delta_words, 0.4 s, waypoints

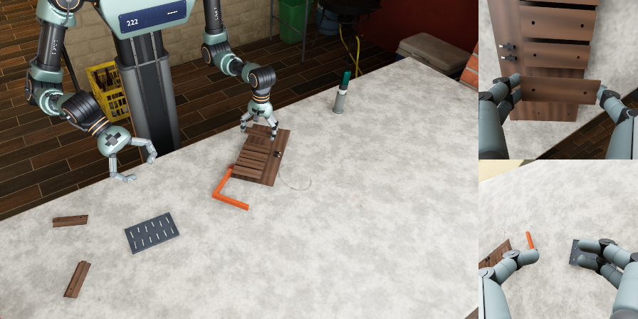R -265 738 699, 65 67 -35, -69 33 -65, 47, tips 0 -32 130, 12 32 131, -12 31 131. L 71 899 1053, -2 100 -2, -96 -1 29, 98, tips 0 59 146, 12 -55 147, -12 -55 147. Base. Camera 964, 0 70 71, 100 0 0

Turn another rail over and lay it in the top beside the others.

R left 23 up 34 near 42 tipnear 12 cw 1 tipleft 13 open 1t500500500i500500500m500500500 L right 4 down 2 away 4 tipaway 1 tipright 1 close 15t500488501i500511501m500511501 B500500500
